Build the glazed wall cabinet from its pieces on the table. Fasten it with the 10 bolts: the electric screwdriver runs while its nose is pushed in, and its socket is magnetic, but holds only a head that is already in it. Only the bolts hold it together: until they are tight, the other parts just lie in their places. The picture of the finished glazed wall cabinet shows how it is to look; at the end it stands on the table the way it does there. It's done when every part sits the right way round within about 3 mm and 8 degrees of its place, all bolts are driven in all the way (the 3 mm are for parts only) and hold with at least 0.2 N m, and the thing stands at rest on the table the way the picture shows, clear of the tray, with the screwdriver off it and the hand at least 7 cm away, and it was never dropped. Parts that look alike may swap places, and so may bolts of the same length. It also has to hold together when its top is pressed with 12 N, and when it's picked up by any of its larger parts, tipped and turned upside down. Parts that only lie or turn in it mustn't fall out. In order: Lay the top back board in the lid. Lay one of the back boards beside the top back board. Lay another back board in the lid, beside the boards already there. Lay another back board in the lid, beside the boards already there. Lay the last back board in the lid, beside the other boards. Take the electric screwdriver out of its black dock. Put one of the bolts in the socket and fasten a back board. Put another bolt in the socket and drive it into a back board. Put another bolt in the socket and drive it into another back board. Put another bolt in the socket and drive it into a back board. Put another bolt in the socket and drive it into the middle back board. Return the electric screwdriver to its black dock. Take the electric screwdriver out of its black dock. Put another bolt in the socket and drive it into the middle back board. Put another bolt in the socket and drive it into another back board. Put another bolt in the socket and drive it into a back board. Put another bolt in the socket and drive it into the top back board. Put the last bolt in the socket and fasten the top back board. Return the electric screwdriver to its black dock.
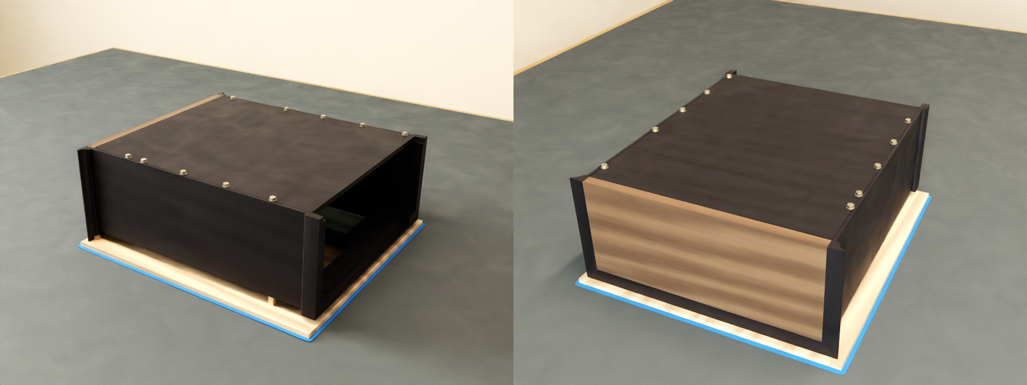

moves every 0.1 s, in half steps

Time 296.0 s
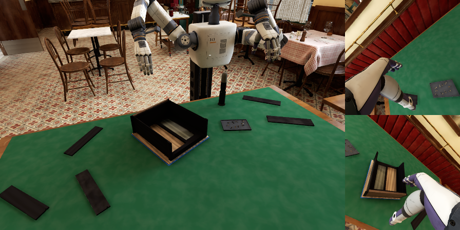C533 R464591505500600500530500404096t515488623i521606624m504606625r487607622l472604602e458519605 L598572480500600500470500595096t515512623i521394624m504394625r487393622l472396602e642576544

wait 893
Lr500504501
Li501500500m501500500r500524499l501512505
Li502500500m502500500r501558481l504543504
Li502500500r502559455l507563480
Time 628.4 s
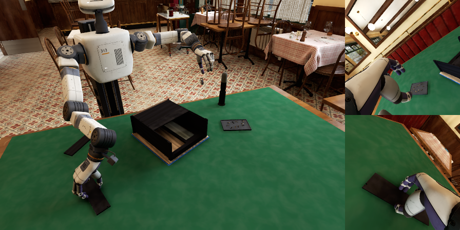C533 R414664375501600499423500436039t515520624i524573625m506575625r490540563l479539557e379623455 L542602519521587455465550579058t515490624i524417626m506417626r490460566l479460559e513581642

R500504500t501506499i499496500m500495499l500501499
Rt501508499r500501499
Rt501509499i499496500m500495499r500500499l500500499
R500504500t501510498m500494499r500500499l500500499
Rt501511498i500495499r500500499
Rt501512497m500493498r500500499l500500499
Rt501513497i500494499r500501499
Rt501515497m500492498r500501498l500500499
Rt501516497i499493499
R500504500t501517496i499493498m499491497l500501499
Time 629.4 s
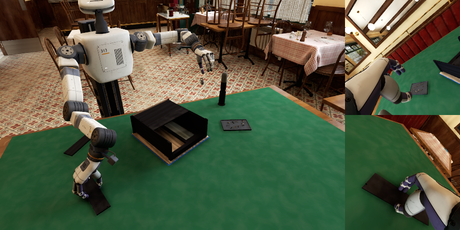C533 R414664375500600499423500436037t515521624i524571625m507574625r490542560l479540554e379623455 L542602519521587455465550579058t515490624i524417626m506417626r490460566l479460559e513581642

Rt502518496i499492498
Rt502519495m500490497r500500499l500501499e529516521
Rt502520495i499491498
Rt502522495m500489497l500500499
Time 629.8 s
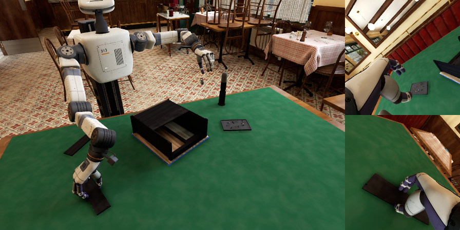C533 R414664375501600500423500436037t515521624i524571625m507574625r490542559l478541553e383625458 L542602519521587455465550579058t515490624i524417626m506417626r490460566l479460559e513581642

Rt502522494i499490498r500500499
Rt502524493i499489497m499488496l500500499
Rt503525493m499487496r499501499
Rt503526493i499488497
R499502502t503527492m499486496r500501499l500500499
Rt503528492i499487497
Rt503528491r500500499l500501499
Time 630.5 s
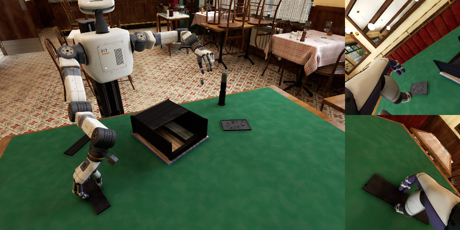C533 R414664375500600500423500436037t514521624i524571625m506574625r490543557l478542551e383625458 L542602519521587455465550579058t515490624i524417626m506417626r490460566l479460559e513581642

Rr500500499
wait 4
Re509502505
hold
Rm500485495
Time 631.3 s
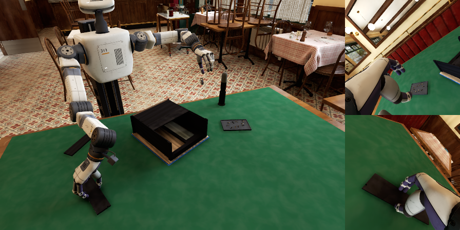C533 R414664375500600500423500436037t514521624i524571625m506574625r490543556l478542551e384625458 L542602519521587455465550579058t515490624i524417626m506417626r490460566l479460559e513581642

hold
hold
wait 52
R501502498e485494489
Re473488479
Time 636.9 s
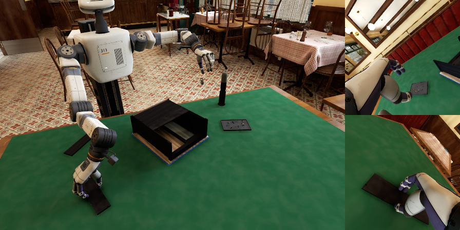C533 R414664375500600500423500436037t515521624i524571625m507574625r490543556l478542551e383625458 L542602519521587455465550579058t515490624i524417626m506417626r490460566l479460559e513581642

Re468484476
Re470482476
Re472480477
Re475478480
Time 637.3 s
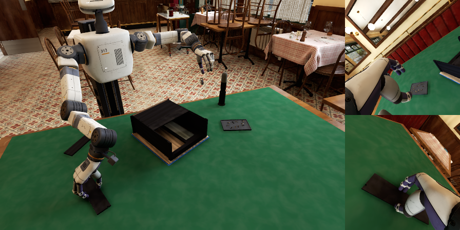C533 R414664375500600499423500436037t514521624i524571625m507574625r490543556l478542551e377621453 L542602519521587455465550579058t515490624i524417626m506417626r490460566l479460559e513581642

Re477476480
Re477474478
Re482478482
hold
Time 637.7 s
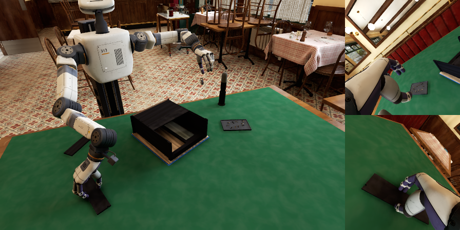C533 R414664375500600499423500436037t514521624i524571625m507574625r490543556l478542551e373616449 L542602519521587455465550579058t515490624i524417626m506417626r490460566l479460559e513581642

hold
hold
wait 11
R500498500
R500490500
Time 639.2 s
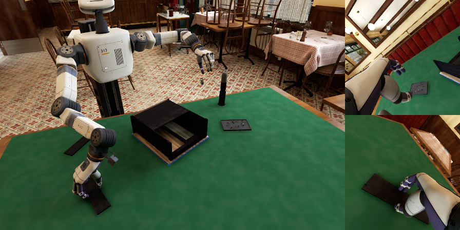C533 R414664375500600500423500436037t514521624i524571625m507574625r490543556l478542551e373616449 L542602519521587455465550579058t515490624i524417626m506417626r490460566l479460559e513581642

R498482499
R497472497499498498500
R491470495498498493500 L500500500
R485468493499496491500
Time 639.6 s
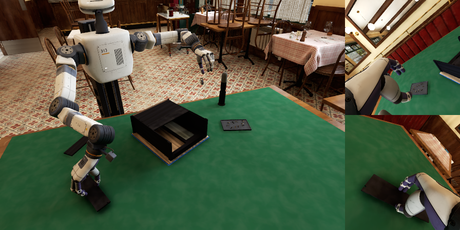C533 R414659375502600499424501435036t513521624i524571625m507574625r490543556l478542551e370615448 L542602519521587455465550579058t515490624i524417626m506417626r490460566l479460559e513581642

R481470494500494487500
R481468494498490487500
R485468495498490487500
R492470500500488487500
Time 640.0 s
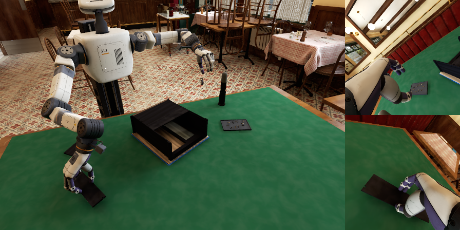C533 R410653373511599498428507431036t513522624i524571625m507574625r490543556l478542551e362616447 L542602518521587455465550579058t515490624i524417626m506417626r490460566l479460559e514581641

R497470503500486487500
R498472506499486489500e463496497
R501470509499486489500
R505472510499486489500
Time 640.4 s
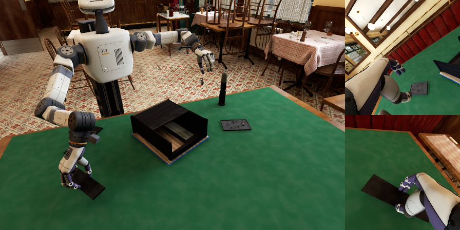C533 R410647375519598499436512424036t513522624i524571625m507574625r490543556l478542551e355615447 L542602518521587455465550579058t515490624i524417626m506417626r490460566l479460559e513581642

R509474511499486491500
R511476512499484491500
R513476512499484491500
R514476515499484489500
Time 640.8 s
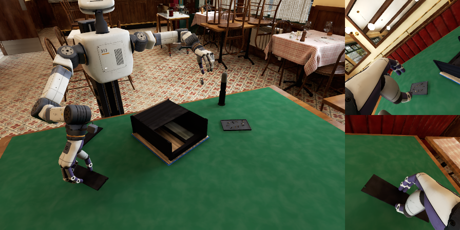C533 R412642377525597500445515418036t513522624i524571625m507574625r490543556l478542551e351615447 L542602518521587455465550579058t515490624i524417626m506417626r490460566l479460559e513581642

R518474516497486489500
R518476516497486491500
R518478516499486491500
R520478517499484491500
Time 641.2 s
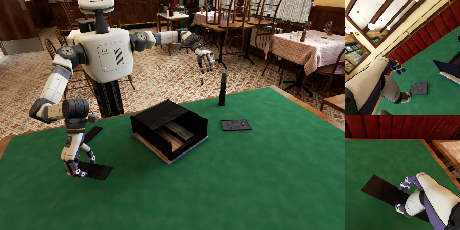C533 R416637380531595502454517413036t513522624i524571625m507574625r490543556l478542551e349616447 L542602518521587455465550579058t515490624i524417626m506417626r490460566l479460559e513581642

R521476519499484489500
R522478523499486489500
R522478523497486489500
R524480524497486489500
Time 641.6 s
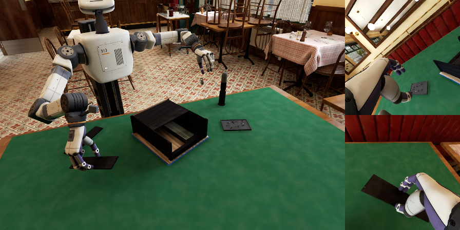C533 R421632385538592504465518408036t513522624i524571625m507574625r490543556l478542551e347616448 L542602518521587455465550579058t515490624i524417626m506417626r490460566l479460559e514581641

R525482522497486489500
R525482522499486489500
R525480522499486489500
R524480524498488487500e493500502
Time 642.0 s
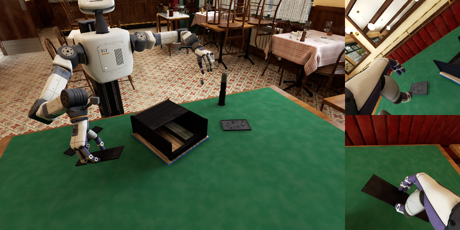C533 R426628389544589507475519405036t513522624i524571625m507574625r490543556l478542551e346618448 L542602518521587455465550579058t515490624i524417626m506417626r490460566l479460559e514581641

R526482525498488487500
R526482525500488487500
R528482525500486487500
R527482527500488487500
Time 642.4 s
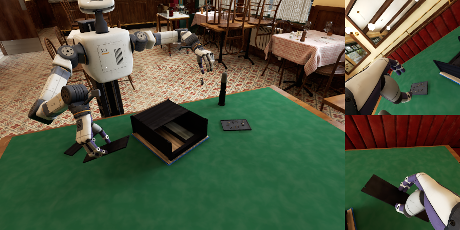C533 R432625394551585510485520403036t513522624i524571625m507574625r490543556l478542551e346618449 L542602518521587455465550579058t515490624i524417626m506417626r490460566l479460559e513581642

R527482527498488487500
R528482525498488485500
R528482525500488485500
R528482525500490485500
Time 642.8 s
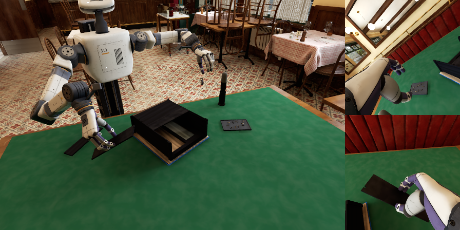C533 R438621400558580514495520402036t513522624i524571625m507574625r490543556l478542551e346620450 L542602518521587455465550579058t515490624i524417626m506417626r490460566l479460559e513581642

R528482525500490485500
R525482527500490485500
R523484526500490485500
R525484527500490485500
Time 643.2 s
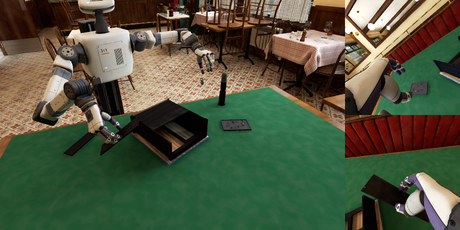C533 R443617405565574518504520402036t513522624i524571625m507574625r490543556l478542551e347622451 L542602518521587455465550579058t515490624i524417626m506417626r490460566l479460559e513581642

R527484527503492484500
R527482527503492484500
R518488522502494488500
hold
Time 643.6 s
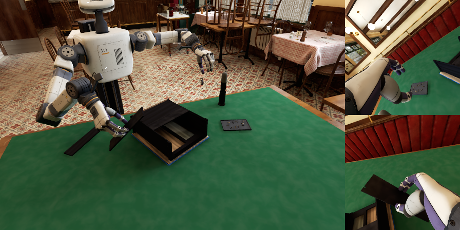C533 R448614411571567523511521403036t513522624i524571625m507574625r490543556l478542551e349625453 L542602518521587455465550579058t515490624i524417626m506417626r490460566l479460559e513581642

L498500499
hold
R500500500
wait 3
R502498501
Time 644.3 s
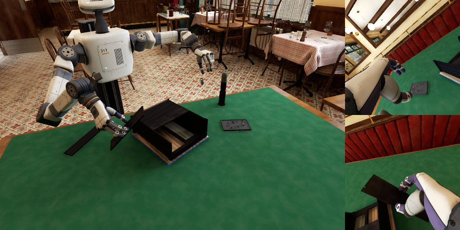C533 R448614411571567523512521403036t513522624i524571625m507574625r490543556l478542551e349625453 L542602518521587455465550579058t515490624i524417626m506417626r490460566l479460559e514581641

R512492510500496494500
R521486519502494488500
R525484527503492484500
R525484527503492484500
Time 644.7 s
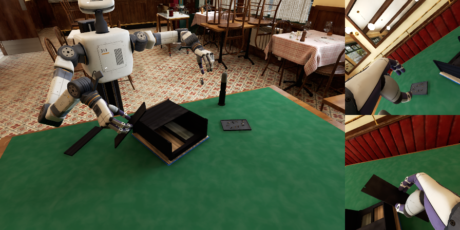C533 R451612413574563525515521403036t513522624i524571625m507574625r490543556l478542551e350626454 L542602518521587455465550579058t515490624i524417626m506417626r490460566l479460559e514581641

R525486527501492484500e505512506
R526486525503494484500
R523488526503494484500
R522486530503494482500
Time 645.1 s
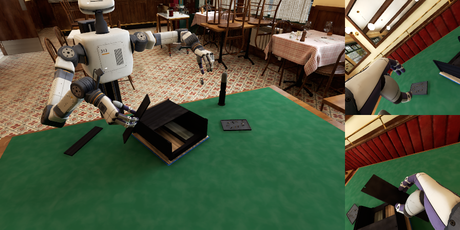C533 R457608419579553530523520405036t513522624i524571625m507574625r490543556l478542551e352629455 L542602518521587455465550579058t515490624i524417626m506417626r490460566l479460559e514582641

R524488530503492482500
R524486530505492483500
R523486528505494485500
R520484529503494484500 L499500498t500506500i500494500m500494500
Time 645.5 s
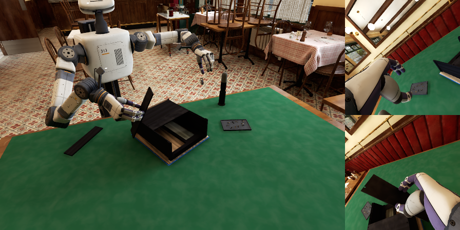C533 R462605426583542536530520407036t513522624i524571625m507574625r490543556l478542551e354633458 L542602518521587455465550579058t515490624i524417626m506417626r490460566l479460559e514582641

R520482529503494484500 L483500487499496502500
R520484529503494482500 L463498472499492504500
R520486529505494483500 L441492455499488510500
R520486529505494483500 L430488443497486518500
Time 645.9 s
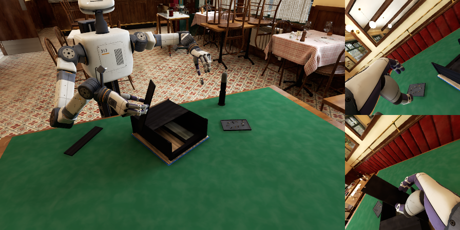C533 R466601432586532540536518408036t513522624i524571625m507574625r490543556l478542551e356636461 L536602513520587455459549577069t515495624i524411626m506411625r490460566l479460559e516586636

R520484531505494485500 L423486437494488525500
R517484532503494484500 L428488436492492533500
R515484532503494484500 L434488442491496537500
R515484532505492485500 L444490451491498537500e513526437
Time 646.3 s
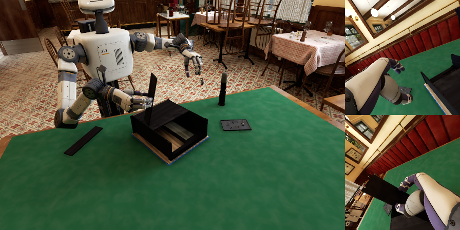C533 R470598438587521544542516410036t513522624i524571625m507574625r490543556l478542551e359639464 L521599501505587451445543572069t515495624i524411626m506411625r490460566l479460559e522597619

R513482531505492485500 L452492458489500536500
R511482533503492484500 L459494462486502538500
R509482532503492484500 L462494467486504538500
R508482530503492484500 L465494471485506535500
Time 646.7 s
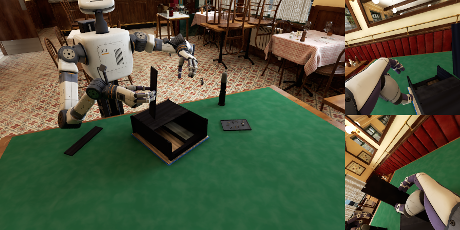C533 R472594445586510550548514413036t513522624i524571625m507574625r490543556l478542551e361642467 L511598493482581445436533569069t515495624i524411626m506411625r490460566l479460559e523601611

R505482531501490484500 L467496471485506535500
R503484532498490485500 L466500473485506535500
R497482530498488487500 L468498474485506535500
R493480529497488489500 L470500476485506535500
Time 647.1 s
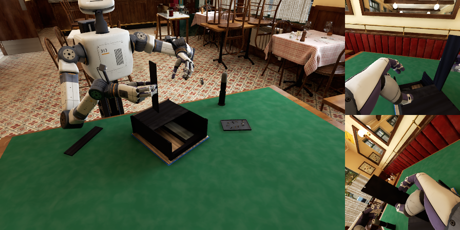C533 R472590452583502556555508417036t513522624i524571625m507574625r490543556l478542551e362644470 L503597487461568438431524569069t515495624i524411626m506411625r490460566l479460559e522606608

R488480526495486490500 L473500477483506535500
R486482525492486491500 L473502477483508535500
R492484525494490494500 L476500476483508535500e490528493
R503490524495492496500 L476500476483508535500
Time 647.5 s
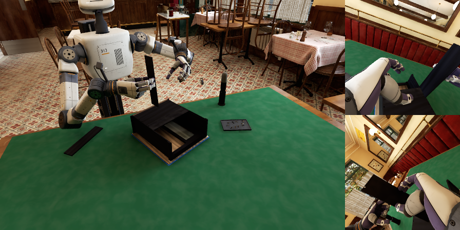C533 R470586456579499562562502421036t513522624i524571625m507574625r490543556l478542551e360644469 L498596483446552434430516570069t515495624i524411626m506411625r490460566l479460559e520612606

R512496522 L478500477483506535500
R516500517 L479504479483506535500
R514500515 L477502478481508534500
R512500510 L475500480481508534500
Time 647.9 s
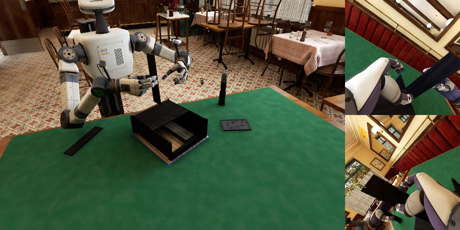C533 R473586461577500564564500423036t513522624i524571625m507574625r490543556l478542551e363644470 L492595477431526432431507572069t515495624i524411626m506411625r490460566l479460559e517619603

L477500478481508534500
L474502475484508533500
R500500500 L468504469486506525500
L459502464491502516500
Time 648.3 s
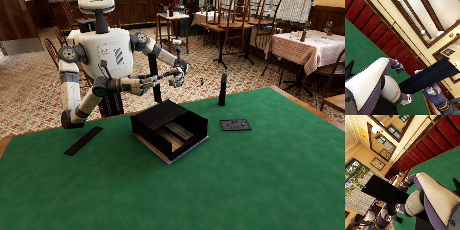C533 R473586461577500564564500423036t513522624i524571625m507574625r490543556l478542551e363644470 L487595473424503435435501576069t515495624i524411626m506411625r490460566l479460559e512627598

L460502467
L469500472499500502500
L482500484
hold
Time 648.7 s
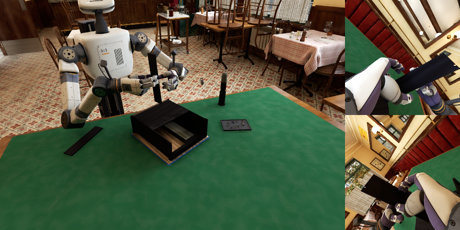C533 R473586461577500564564500423036t513522624i524571625m507574625r490543556l478542551e364644470 L480595467424500435435500576069t515495624i524411626m506411625r490460566l479460559e508632591

hold
hold
hold
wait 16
L495502494497500497500
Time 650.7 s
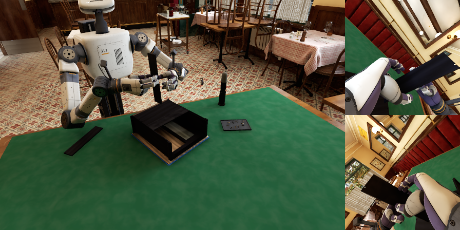C533 R473586461577500564564500423036t513522624i524571625m507574625r490543556l478542551e364644470 L480595467424500435435501576069t515495624i524411626m506411625r490460566l479460559e508633591

L490502491494500494500
L487502488494500492500
L488502490494498492500
L494500494
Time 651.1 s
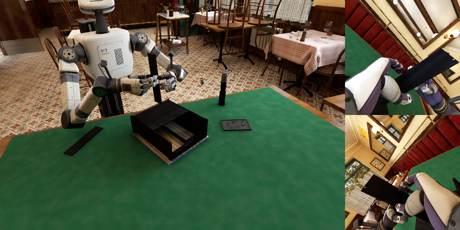C533 R473586461577500564564500423036t513522624i524571625m507574625r490543556l478542551e364644470 L478595465425501434434507575069t515495624i524411626m506411625r490460566l479460559e507634589

hold
hold
L500500500
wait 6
L502502501499502502500
hold
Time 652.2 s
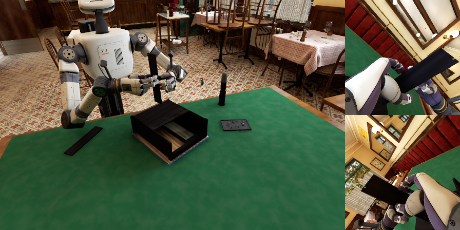C533 R473586461577500564564500423036t513522624i524571625m507574625r490543556l478542551e364644470 L478595465424500435435507575069t515495624i524411626m506411625r490460566l479460559e506634588

hold
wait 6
Lt500494500i500504500m500505500
hold
Li500504500m500505500
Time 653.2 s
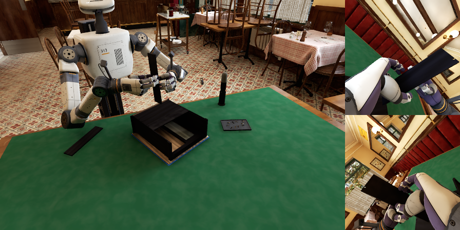C533 R473586461577500564564500423036t513522624i524571625m507574625r490543556l478542551e364644470 L478596465424500435435507576060t515490624i524415626m506415626r490460566l479460559e507634589

Lt500496500i500504500m500505500
Lt500496500i500504500m500505500
Lt500496500i500504500m500505500
Lt500496500i500505500m500505500
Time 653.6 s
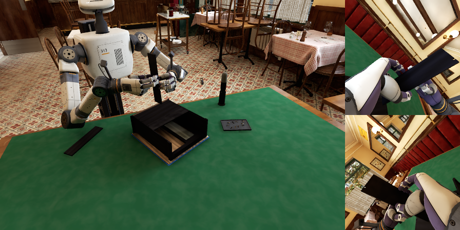C533 R473586461577500564564500423036t512522624i524571625m507574625r490543556l478542551e364644470 L478596465424500435435507576052t515487624i524419626m506421626r490460566l479460559e507634589

Lt500501500i500505500m500505500
Li500505500m500500499
Lt500497500i500501500m500502500
Lt500487499i499503500m500505499r500500498l500500499
Lt501479497i499507499m500509498r500500497l500500497
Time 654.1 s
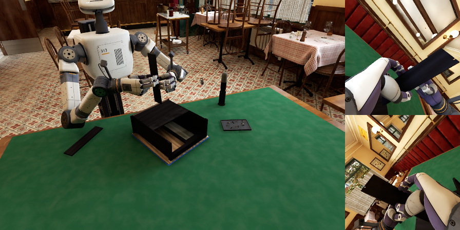C533 R473586461577500564564500423036t513522624i524571625m507574625r490543556l478542551e364644470 L478596465424500435435507576050t515487625i524422626m506422626r490460565l479460559e507634589

Lt501477496i499510498m500511497r500500497l501500497
Lt502477496i499512498m500513497r500500497
Lr500500497l501499498
Ll500500498
Lr500500497l500500498
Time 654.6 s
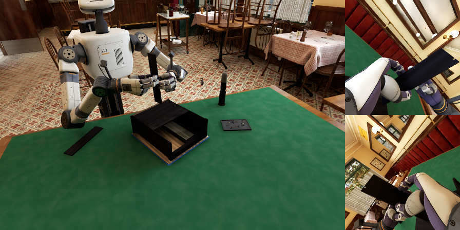C533 R473586461577500564564500423036t513522624i524571625m507574625r490543556l478542551e364644470 L478596465424500435435507576048t515486624i523423625m507423626r490460560l479460554e507634589

Rt505527492i498488497m499486495 Ll500500498
Rt504516497i499496499m499493498r500499502l501499502 Lr500499497l500499498
Rt503496500i499509500m499506499r500499504l500499503 Ll500499498
Rt502484500i500517500m499514500r500499505l501498507 Lm499512497
Rt502481500i500518500m499515500r500499504 Lt500477496r500499499l500499499
